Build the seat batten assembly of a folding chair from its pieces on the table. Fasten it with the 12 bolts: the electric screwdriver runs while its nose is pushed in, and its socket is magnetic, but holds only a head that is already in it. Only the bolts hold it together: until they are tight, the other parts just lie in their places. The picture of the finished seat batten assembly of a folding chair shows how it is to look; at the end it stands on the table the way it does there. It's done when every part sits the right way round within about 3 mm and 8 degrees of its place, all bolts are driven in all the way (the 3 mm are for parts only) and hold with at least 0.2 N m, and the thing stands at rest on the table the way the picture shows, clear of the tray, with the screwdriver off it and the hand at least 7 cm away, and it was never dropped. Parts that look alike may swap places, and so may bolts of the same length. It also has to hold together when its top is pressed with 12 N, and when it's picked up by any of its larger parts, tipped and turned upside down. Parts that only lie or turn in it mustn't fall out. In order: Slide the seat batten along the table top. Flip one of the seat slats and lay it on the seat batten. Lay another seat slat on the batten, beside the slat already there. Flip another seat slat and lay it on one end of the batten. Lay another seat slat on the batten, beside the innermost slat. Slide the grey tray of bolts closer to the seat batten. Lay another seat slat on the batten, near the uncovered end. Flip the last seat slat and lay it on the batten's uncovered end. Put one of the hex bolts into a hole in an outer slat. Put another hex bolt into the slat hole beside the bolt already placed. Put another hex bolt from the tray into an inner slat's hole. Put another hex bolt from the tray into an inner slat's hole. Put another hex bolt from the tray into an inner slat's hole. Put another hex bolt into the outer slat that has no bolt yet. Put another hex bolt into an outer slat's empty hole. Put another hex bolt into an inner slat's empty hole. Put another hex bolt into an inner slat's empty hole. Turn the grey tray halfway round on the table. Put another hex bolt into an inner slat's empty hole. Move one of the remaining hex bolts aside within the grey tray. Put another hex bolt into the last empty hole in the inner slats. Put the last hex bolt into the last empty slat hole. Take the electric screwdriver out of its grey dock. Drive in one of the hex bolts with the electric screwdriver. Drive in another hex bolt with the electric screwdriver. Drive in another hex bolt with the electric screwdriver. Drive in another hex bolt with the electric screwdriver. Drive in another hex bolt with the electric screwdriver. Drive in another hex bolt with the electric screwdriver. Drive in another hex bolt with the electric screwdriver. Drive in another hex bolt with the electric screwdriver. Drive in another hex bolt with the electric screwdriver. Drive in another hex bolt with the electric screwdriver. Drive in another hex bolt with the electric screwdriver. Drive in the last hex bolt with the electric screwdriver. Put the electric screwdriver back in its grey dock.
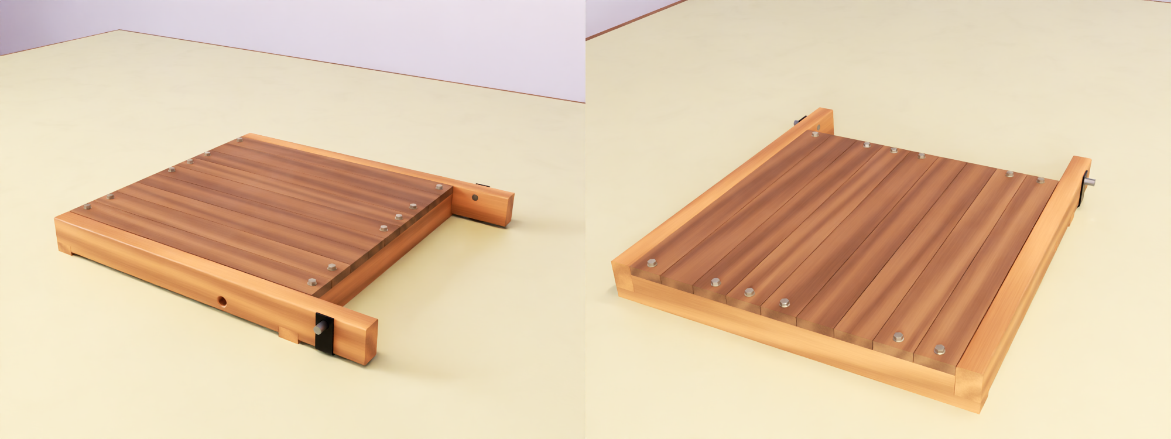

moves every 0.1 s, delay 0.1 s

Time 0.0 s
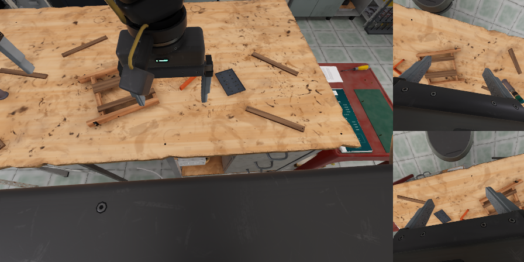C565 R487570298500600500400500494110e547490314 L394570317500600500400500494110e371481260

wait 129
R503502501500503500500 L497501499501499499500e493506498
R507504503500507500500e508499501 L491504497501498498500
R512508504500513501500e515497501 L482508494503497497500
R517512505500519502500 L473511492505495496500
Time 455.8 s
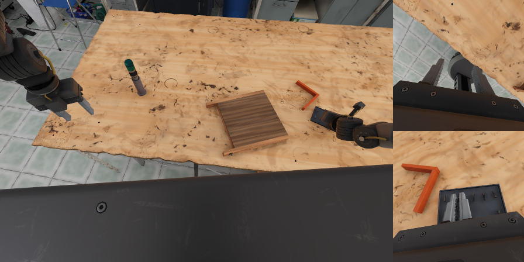C565 R656673354533565569590499457006e648572275 L406618319500600500595500532060e356536288

R463475487492497502500
R458475485491496503500
R454476483490496503500
R452479483489496503500
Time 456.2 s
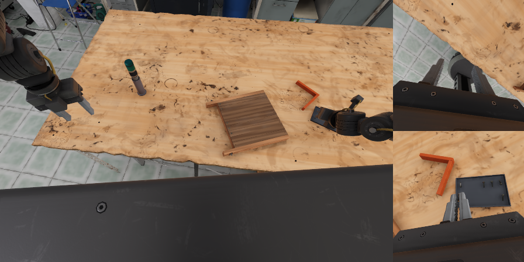C565 R639663348527574562592498462006e652564270 L406618319500600500595500532060e356536289

R452482483489497504500
R451483482489497504500e496490515
R451485482488496503500
R451487483488496503500
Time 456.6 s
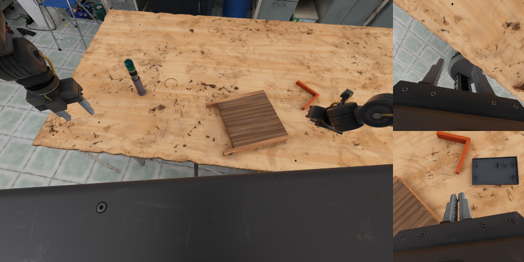C565 R619655341520584551594497467006e651559275 L406618319500600500595500532060e356536289

R449492483488496503500
R448496482488497503500
R448497482488497503500
R446498482487496503500
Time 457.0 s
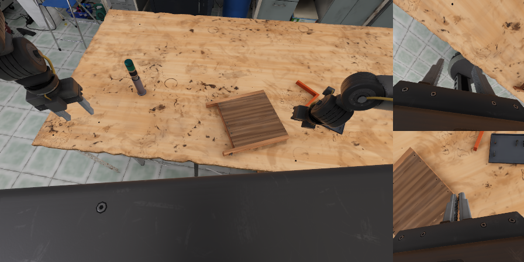C565 R598652333514592538596497473006e642560291 L406618319500600500595500532060e356536288

R446501482487496503500e460500551
R445506480488496503500
R446509480488497503500e453500546
R447512480488497503500e452500541
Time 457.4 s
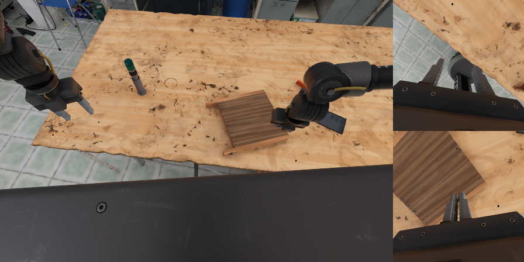C565 R579653326508597525598497479006e631560306 L406618319500600500595500532060e357536288

R448513481488496503500
R450515480488496503500
R453516481489496504500
R455518481490497504500
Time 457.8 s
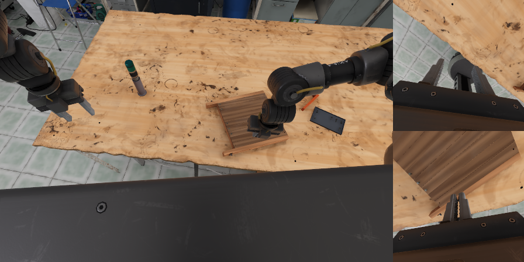C565 R555661318503600506599498485006e607566323 L406619319500600500595500532060e357536289

R464518485492497503500e468517512
R472517489494498502500
R482513493496498501500
R490508497498499501500
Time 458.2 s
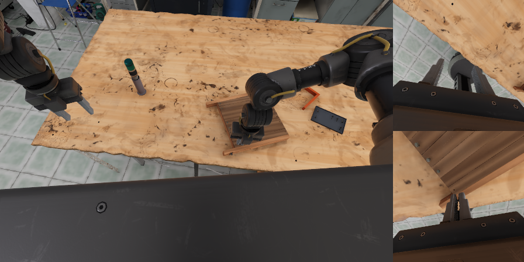C565 R543666313500600497599500488006e598570326 L406618319500600500595500532060e357536288

hold
hold
hold
R500500500
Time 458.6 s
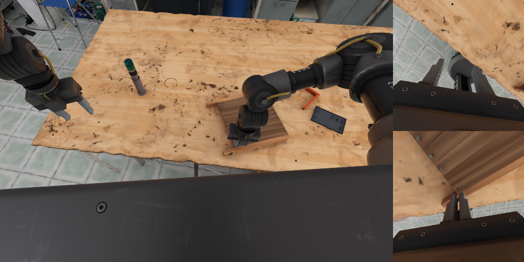C565 R542668313499600496599500489006e596572327 L406618319500600500595500532060e356536288

hold
hold
hold
hold
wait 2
